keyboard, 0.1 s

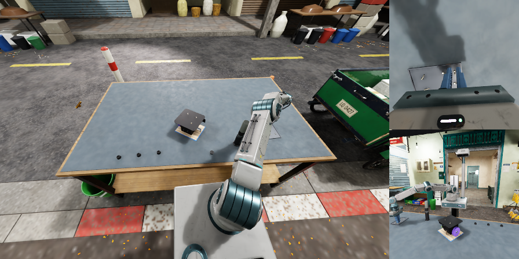R 515 724 639, -13 99 -1, -10 0 100, 10. Base. Camera 754, 0 78 62, 100 0 0

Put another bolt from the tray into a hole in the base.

> f2 l2
